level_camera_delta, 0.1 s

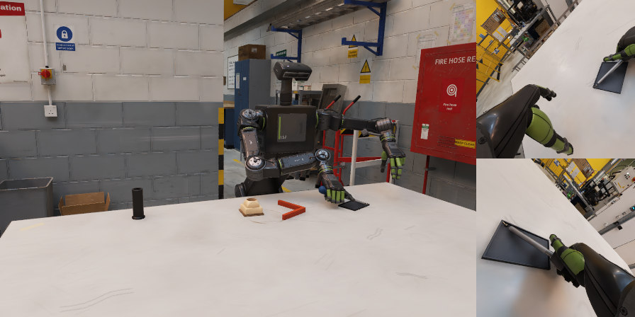R 405 469 1380, -6 99 -14, 29 -12 -95, 0, tips 65 96 79, 21 44 87, 5 39 81, -11 36 76, -29 44 74. L 662 346 1481, 0 100 1, -8 -1 100, 96, tips 15 11 123, 23 -104 125, 6 -104 125, -10 -40 66, -21 -40 60. Base. Camera 468, 0 19 98, 100 -1 0

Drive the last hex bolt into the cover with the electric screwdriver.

R499500520500515501500t498500501i500498495m500500493r500501495l500500498 L500500500500500500499t500500500i501501501m500499499l500500500 B500500500
